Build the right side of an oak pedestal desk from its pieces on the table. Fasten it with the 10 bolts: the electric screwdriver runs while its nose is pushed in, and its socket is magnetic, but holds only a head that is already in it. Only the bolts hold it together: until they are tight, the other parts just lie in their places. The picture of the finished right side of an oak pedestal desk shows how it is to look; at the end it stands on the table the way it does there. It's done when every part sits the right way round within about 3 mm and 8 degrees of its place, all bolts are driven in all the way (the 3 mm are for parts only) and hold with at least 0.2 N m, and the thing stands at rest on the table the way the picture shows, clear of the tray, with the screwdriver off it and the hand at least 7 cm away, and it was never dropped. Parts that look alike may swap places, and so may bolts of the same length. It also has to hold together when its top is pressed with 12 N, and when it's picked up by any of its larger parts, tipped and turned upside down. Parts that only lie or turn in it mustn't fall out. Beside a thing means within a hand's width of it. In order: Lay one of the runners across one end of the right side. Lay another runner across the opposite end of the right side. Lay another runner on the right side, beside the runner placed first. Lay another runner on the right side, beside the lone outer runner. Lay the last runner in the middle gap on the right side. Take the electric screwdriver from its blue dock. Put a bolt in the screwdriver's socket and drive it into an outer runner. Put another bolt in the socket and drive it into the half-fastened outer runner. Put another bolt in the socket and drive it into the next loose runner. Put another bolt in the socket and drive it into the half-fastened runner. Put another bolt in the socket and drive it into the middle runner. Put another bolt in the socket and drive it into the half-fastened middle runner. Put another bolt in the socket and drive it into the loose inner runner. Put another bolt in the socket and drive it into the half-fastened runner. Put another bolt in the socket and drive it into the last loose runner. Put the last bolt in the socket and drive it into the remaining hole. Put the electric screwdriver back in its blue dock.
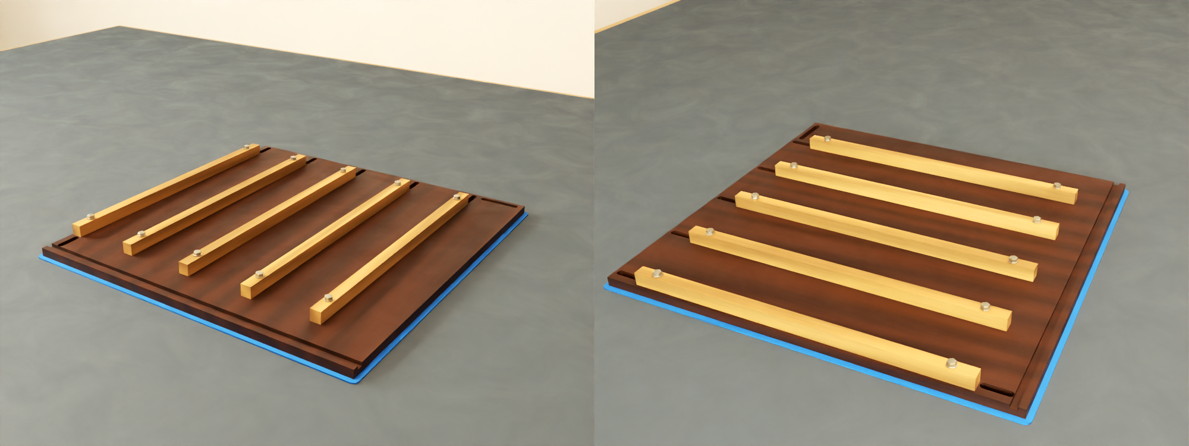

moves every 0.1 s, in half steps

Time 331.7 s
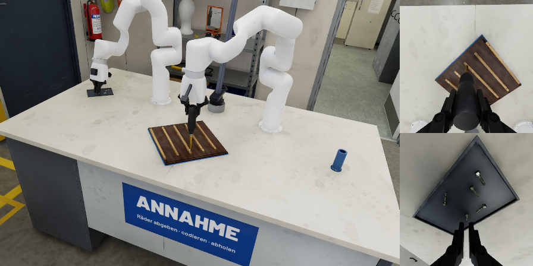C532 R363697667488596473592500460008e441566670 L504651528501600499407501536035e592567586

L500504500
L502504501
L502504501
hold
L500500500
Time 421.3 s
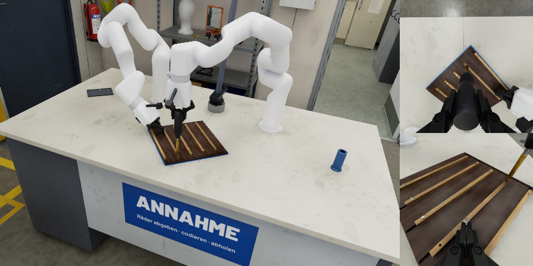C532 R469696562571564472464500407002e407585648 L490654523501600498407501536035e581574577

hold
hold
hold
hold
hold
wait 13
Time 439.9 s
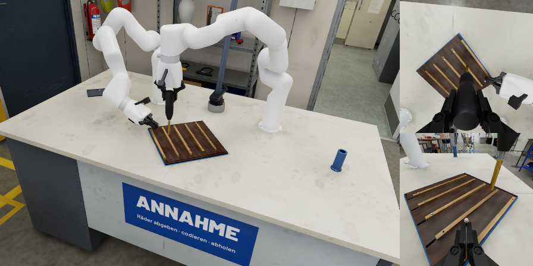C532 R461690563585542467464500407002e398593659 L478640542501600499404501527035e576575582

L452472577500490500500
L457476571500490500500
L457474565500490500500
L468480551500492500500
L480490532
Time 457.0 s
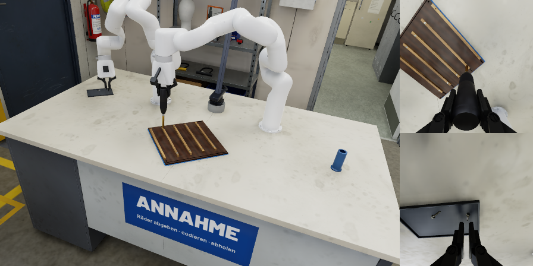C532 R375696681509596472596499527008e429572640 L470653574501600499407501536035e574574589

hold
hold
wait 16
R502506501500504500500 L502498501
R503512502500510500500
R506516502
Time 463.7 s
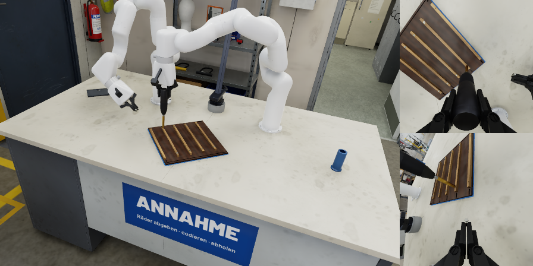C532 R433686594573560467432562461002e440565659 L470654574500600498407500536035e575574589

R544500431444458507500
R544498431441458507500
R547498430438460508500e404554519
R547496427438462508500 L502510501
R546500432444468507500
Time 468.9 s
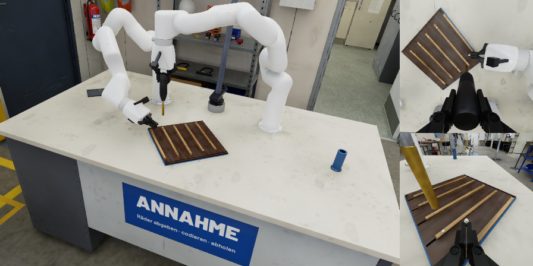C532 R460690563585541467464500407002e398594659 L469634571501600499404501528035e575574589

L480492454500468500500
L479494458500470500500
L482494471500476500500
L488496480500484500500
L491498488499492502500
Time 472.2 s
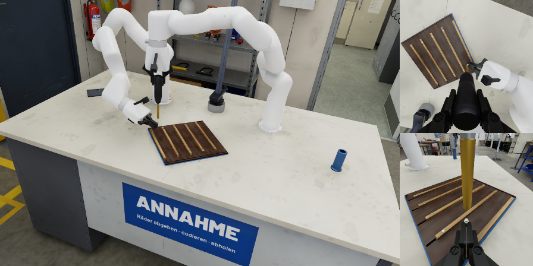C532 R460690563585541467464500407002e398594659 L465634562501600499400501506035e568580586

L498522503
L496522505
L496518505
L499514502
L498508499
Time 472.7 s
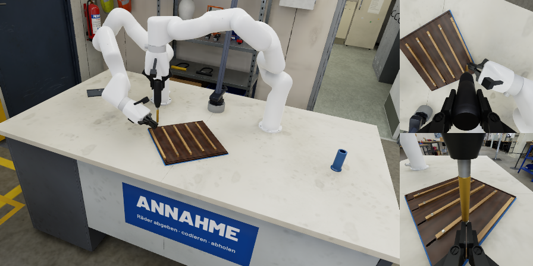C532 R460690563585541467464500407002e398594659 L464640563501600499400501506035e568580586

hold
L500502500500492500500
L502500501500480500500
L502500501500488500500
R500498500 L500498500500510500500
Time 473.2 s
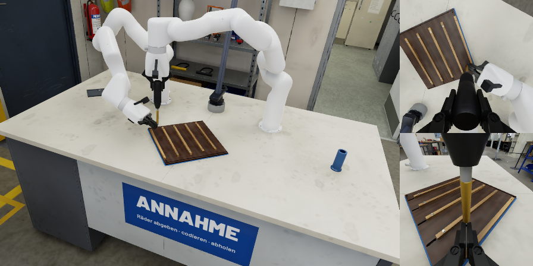C532 R460690563585541467464500407002e398594659 L464640563501600498400501498035e568579586

L500498500501524498500
L498498499501528498500
L500498500502516501500
L500498500502492501500
L500498500500482500500
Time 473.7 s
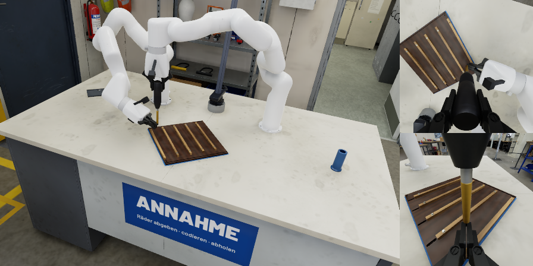C532 R460690563585541467464500407002e398593659 L464640563500600499401501513035e568580585

hold
hold
hold
hold
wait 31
R500500500500500500514
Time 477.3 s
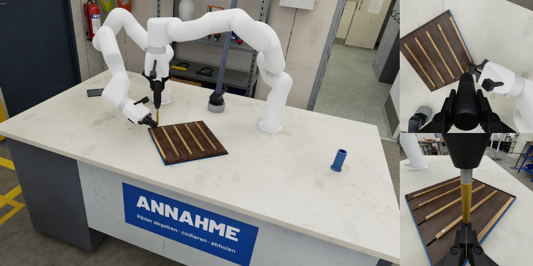C532 R460690563585541467464500407002e398593659 L464640563501600499400501506035e567580585

R500500500500500500503
R493498502
R478490508
R456484521504502501500
R436480539512502501500e541454532
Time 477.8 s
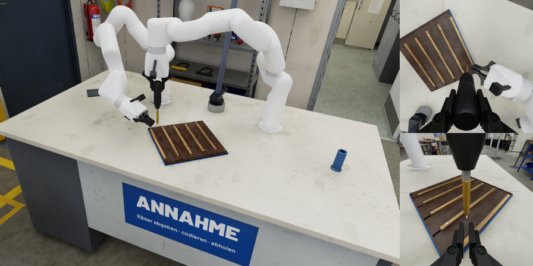C532 R454687567584542467463502407008e400591663 L464641563501600499400501506035e567580585

R430484557523506503500 L501498493
R430490570535510504500 L506498479500504500500
R434498581543512503500e578438505 L512502459500508500500
R434502588546514506500 L518504438500512500500
R433504592548516507500 L522508426500514500500
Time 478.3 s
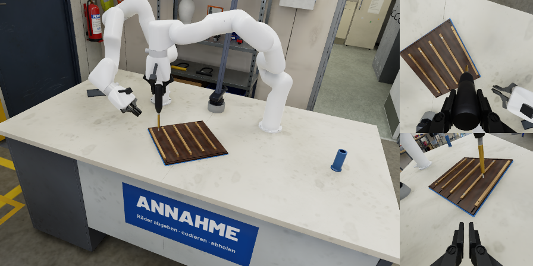C532 R435686587578557475451530418008e419574667 L467642553501600499401501513035e568580583

R434502591547516509500e573460478 L523508422499514502500
R434502588545516510500 L522508423499514502500
R429502587545520510500 L522504423500514500500
R434502588545522510500 L522504423500514500500
R433500585544522512500 L521506425500514500500
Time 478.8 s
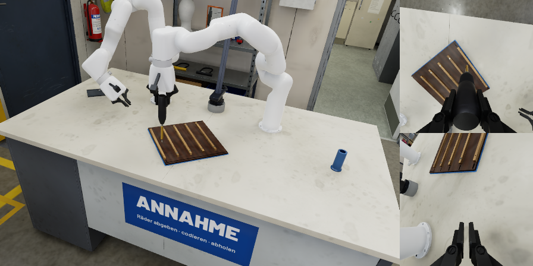C532 R420687608570570486437552443008e436566662 L472644534501600499403501524035e570581577

R432500587543522513500 L518506428500514500500
R431502588542524515500 L519508431500514500500
R429504587540524516500e508498496 L516506444500512500500
R428504586540524516500 L510502462499508502500
R427502587541526519500 L506500479
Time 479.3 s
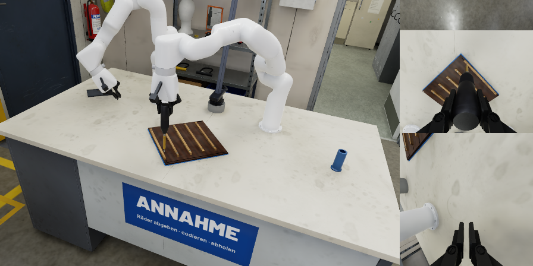C532 R400687633557582502419557484008e440565661 L477646517500600499407501536035e569584571

R428500589540528521500 L502498491
R429500587537526521500
R432502584536528523500
R431502585534530524500 L500498500
R432500584534528524500e490504510
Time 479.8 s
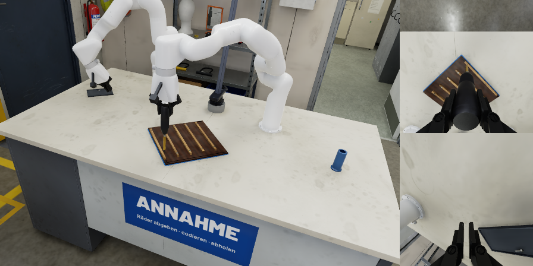C532 R383687654544589515411541519008e438566665 L477646517500600498406501535035e569584570

R431500591533530526500
R433500582530528526500
R435504583529528528500
R440508573527524527500
R451520563523522523500
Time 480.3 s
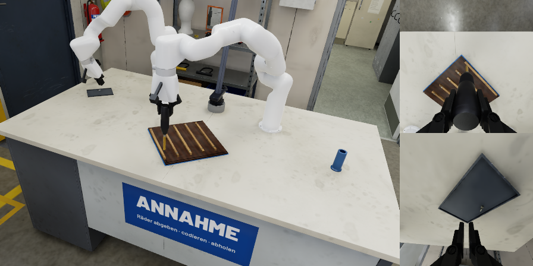C532 R365688679528591532415508553008e433568670 L477646517500600498406501535035e569584570

R467532543515514517500
R481538521507508511500
R491534508503502505500e478512508
R496524502
hold
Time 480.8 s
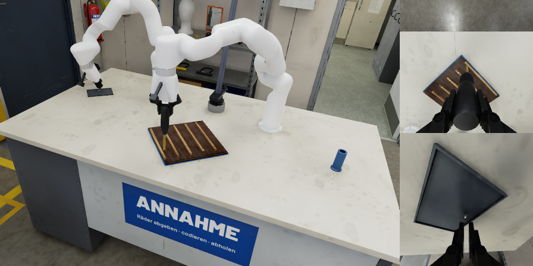C532 R361696683524591535418500557008e427572674 L477646517500600498406501535035e569584570

hold
hold
hold
hold
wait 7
L499502502
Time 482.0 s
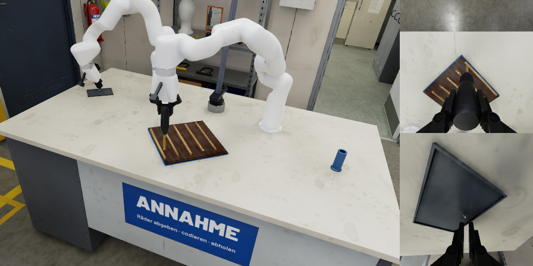C532 R361696683524591535418500557008e427572674 L477646517500600498406501535035e569585570

L498504503
L498506503
L498504503
L499506502
L499508502
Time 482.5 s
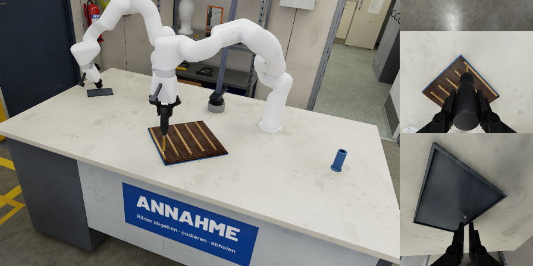C532 R361696683524591535418500557008e427572674 L476648517500600498406501535035e569585570

L500508500
L500506500
L500502500
hold
L500498500
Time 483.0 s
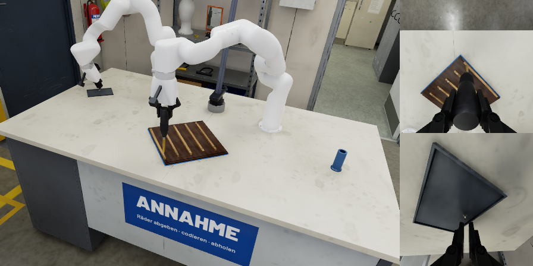C532 R361696683524591535418500557008e427572674 L476650517500600498406501535035e569585570

L500500500
hold
L502500501
L500500500
L501502498
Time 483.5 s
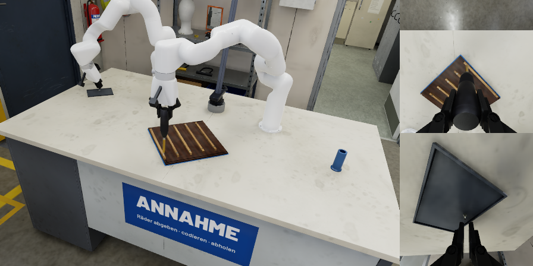C532 R361696683524591535418500557008e427572674 L476650517500600498406501535035e569585570

L501504498
L501506498
L500504500
L500504500
L500504500
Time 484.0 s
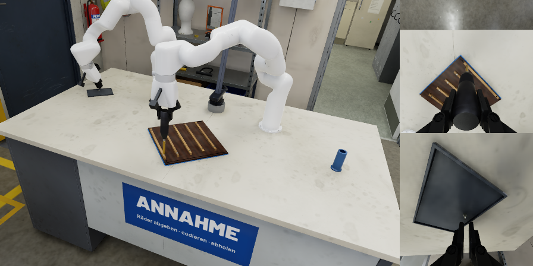C532 R361696683524591535418500557008e427572674 L476652517500600498406501535035e569585570

L500502500
hold
L500502500
L500502500
L500504500
hold
L500506500
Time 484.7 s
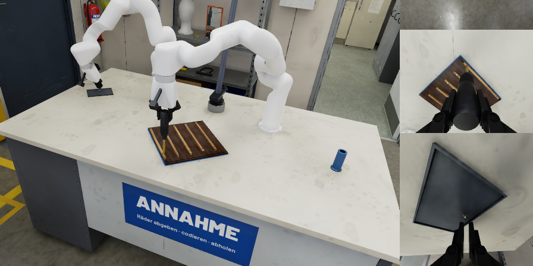C532 R361696683524591535418500557008e427572674 L476653517500600499406501535035e569585570

hold
L500498500
hold
hold
hold
hold
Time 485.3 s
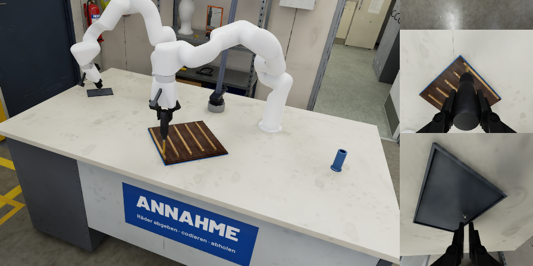C532 R361696683524591535418500557008e427572674 L476653517500600498406501535035e569585570

hold
hold
hold
hold
hold
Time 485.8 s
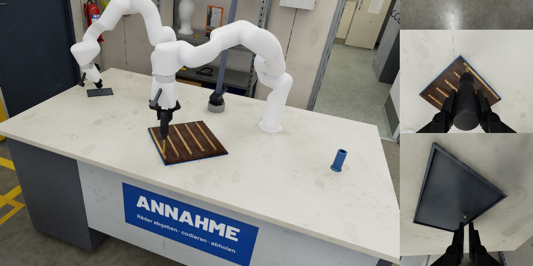C532 R361696683524591535418500557008e427572674 L476653517500600499406501535035e569585570

hold
hold
hold
hold
hold
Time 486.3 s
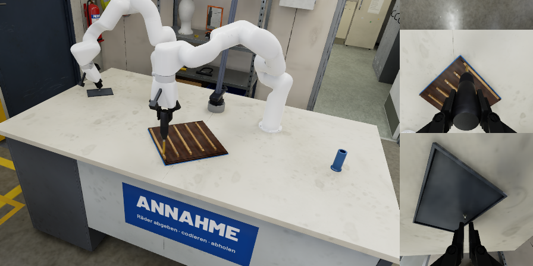C532 R361696683524591535418500557008e427572674 L476653517500600499406501535035e569585570

hold
hold
hold
hold
hold
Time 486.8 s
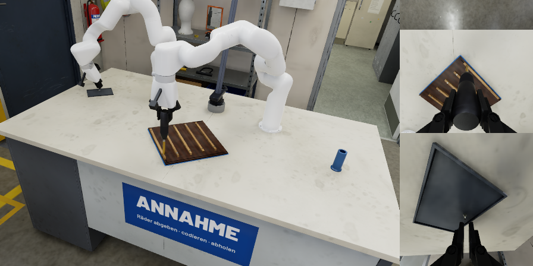C532 R361696683524591535418500557008e427572674 L476653517500600498406501535035e569585570

R501506498
R502512497 L503498500
R504516498 L502498501
R501512498
R500508500 L497498500
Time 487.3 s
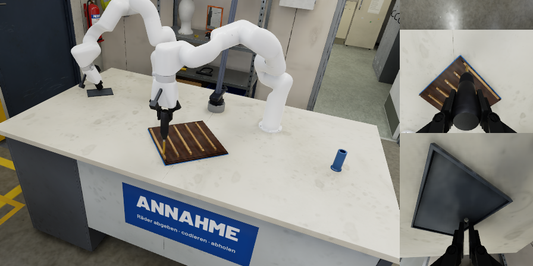C532 R361698683524591535418500557008e425572675 L476653517500600498406500535035e570584570

R500502500500500500492
L498498499
R500500500
L501498498
hold
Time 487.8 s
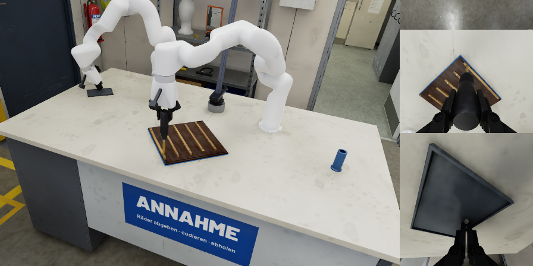C532 R361699683524591535418500557002e425573676 L476653517500600499406501535035e569585570

hold
L500500500
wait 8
R500500500
R500488500 L502502501
R500470500 L502506504
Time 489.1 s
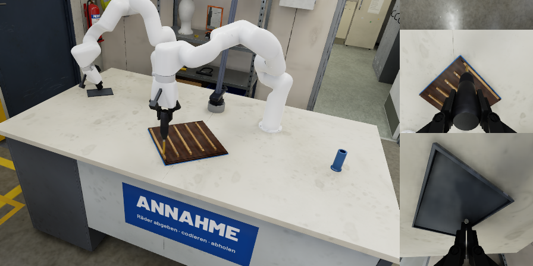C532 R362697683524591535418500557002e425572675 L476653517500600498406501535035e569585570

R506454492497496498500 L502508504
R520452478492490491500 L500512503
R537462453485482483500
R554478428477476474500 L502510501
R565490414472472471500
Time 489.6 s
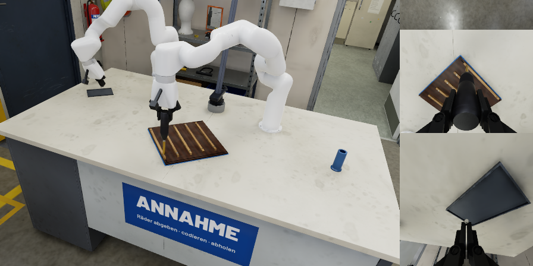C532 R369688673530591529412514546002e434567669 L476653518500600498406501535035e570584571

R567492411469470471500e521490470
R572496409467470471500
R570498410467470474500 L502510501
R570500410466470476500
R570500410464472474500
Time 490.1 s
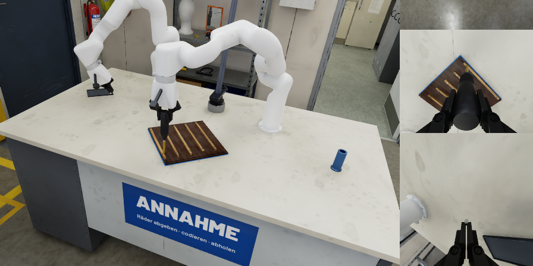C532 R387687649545588514411544511002e440565662 L476653518500600498406501535035e570584571

R566498412463472476500 L502510501
R565498414462472478500
R563498413460474479500e496500492
R568500413459474481500
R569498412458474482500
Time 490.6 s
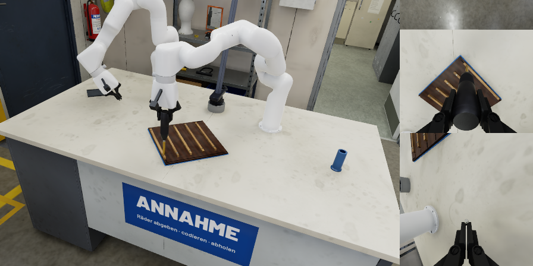C532 R406687624561579497425557468002e440565660 L476653518500600498406500535035e570584571

R570496410458474482500
R570496410457476484500
R566498412455478485500
R568500413455480485500e458514521
R572500414454480487500
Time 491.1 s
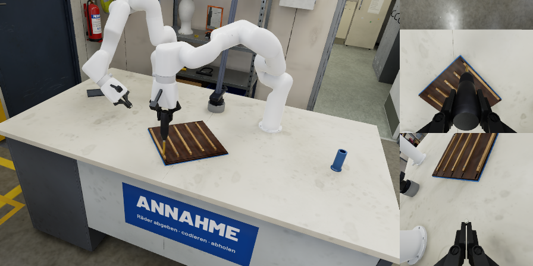C532 R423686603573567485442549435002e432568663 L476653518500600498406500535035e570584571

R569498415455480490500
R569496412452482490500e430536524
R567494411454484494500
R566494412457484500500
R564492418461486505500e455532493
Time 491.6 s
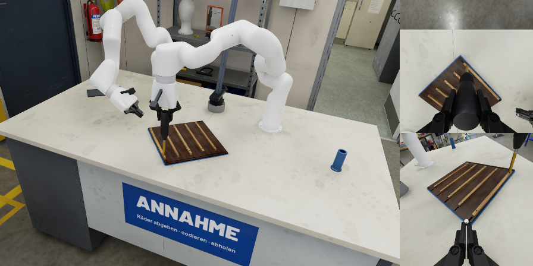C532 R443685577581552473459517410002e415577667 L476653518500600498406500535035e570584571

R554492431467488510500
R545492446475492509500
R531494463484496508500
R518498481491498505500
hold
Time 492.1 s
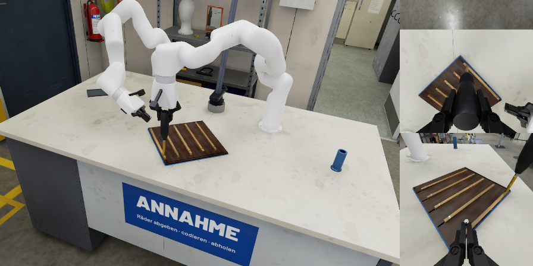C532 R451683567579553469464499407002e410581664 L476653518500600498406500535035e570584571

hold
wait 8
L502510501
L502512501
L502514501
hold
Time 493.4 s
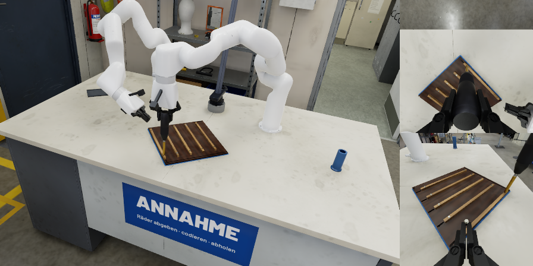C532 R451683567579553469464499407002e410581664 L476654518500600498406500535035e570584571

hold
L502512501
hold
hold
hold
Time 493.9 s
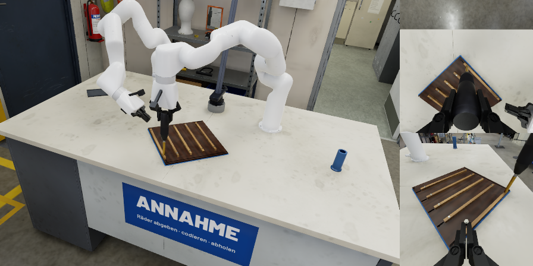C532 R451683567579553469464499407002e410581664 L476654518500600498406500535035e570584570

L502512501
hold
hold
L502512501
L502514501
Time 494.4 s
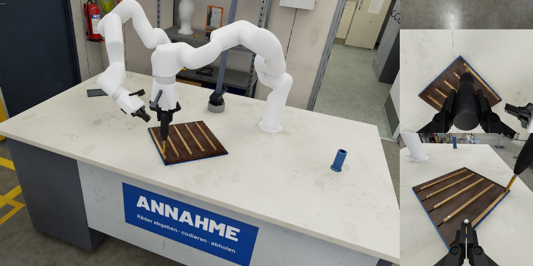C532 R451683567579553469464499407002e410581664 L476654518500600498406501535035e570584570

hold
hold
hold
hold
L502514501
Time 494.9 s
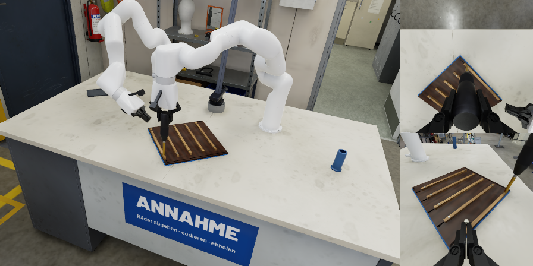C532 R451683567579553469464499407002e410581664 L476654518500600498406501535035e570584570

hold
hold
hold
hold
hold
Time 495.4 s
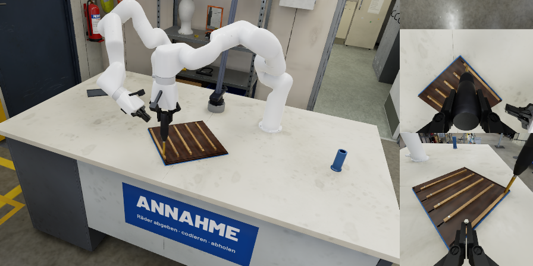C532 R451683567579553469464499407002e410581664 L476655518500600498406501535035e569584570

hold
L503512502
hold
hold
hold
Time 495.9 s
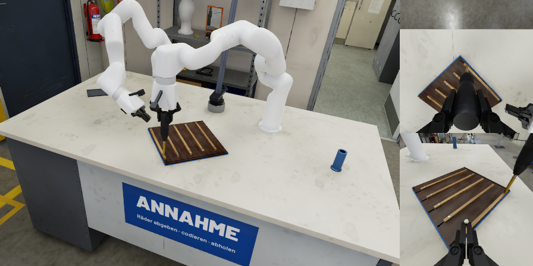C532 R451683567579553469464499407002e410581664 L477655518500600498406500535035e570584571

hold
hold
hold
hold
hold
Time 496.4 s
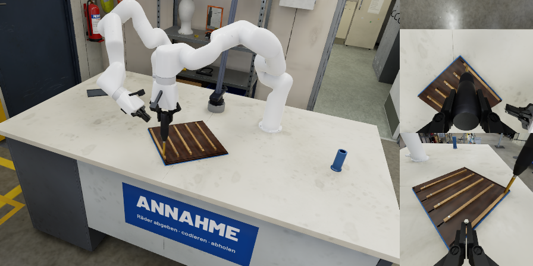C532 R451683567579553469464499407002e410581664 L477655518500600498406500535035e570584571

hold
L502512501
hold
L502514501
hold
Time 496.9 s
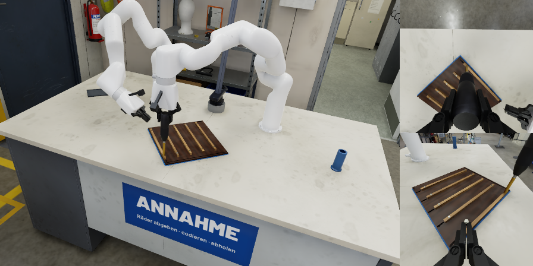C532 R451683567579553469464499407002e410581664 L477655517500600498406500534035e570584570

L502512501
hold
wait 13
R505502497 L502504501
R516510492 L500490503
R527518488 L499476502
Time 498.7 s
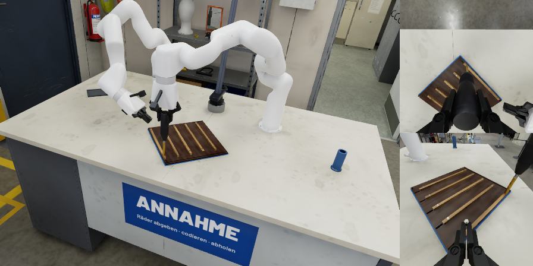C532 R453685566579553469464499407002e409581663 L477654518500600498406500535035e570584571

R535524487 L498460503
R534522489 L495450513
R527516491 L489458530500498500500
R518510494 L482468555500496500500
L480466574500494500500
